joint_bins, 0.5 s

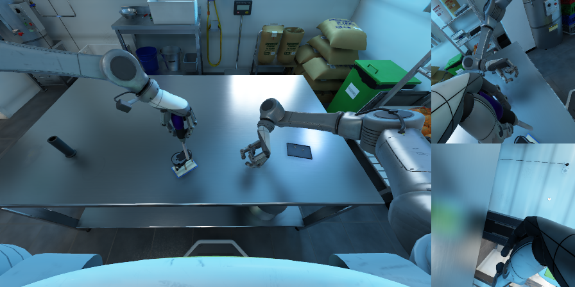R joints 62 47 -87 75 -41 95 -21, 464 -114 109, -35 80 -48, -90 -43 -7, 4, tips 17 36 122, 19 65 124, 7 47 80, -11 43 72. L joints 94 70 -101 114 -58 38 145, 481 115 259, -8 3 -100, -18 98 4, 20, tips 16 -33 133, 28 -69 135, 7 -68 134, -12 -46 60. Torso joints 721. Base. Head 0 52. Camera 132 0 653, 61 0 -79, 0 -100 0

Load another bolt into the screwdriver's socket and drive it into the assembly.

140 145 131 145 81 114 95 9 128 128 128 128 128 128 128 128 128 128 128 128 137 149 105 147 78 107 173 12 128 128 128 128 128 128 128 128 128 128 128 128 128 128 128 128 128 128
